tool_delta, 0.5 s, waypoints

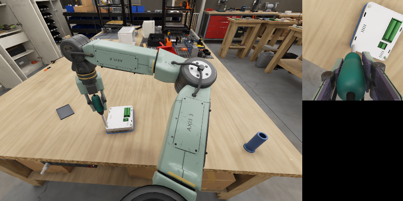R -231 373 388, -3 100 0, 89 2 45, 33. Base. Camera 567, 0 66 75, 100 0 0

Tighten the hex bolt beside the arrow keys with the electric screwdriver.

R500501505500501500467
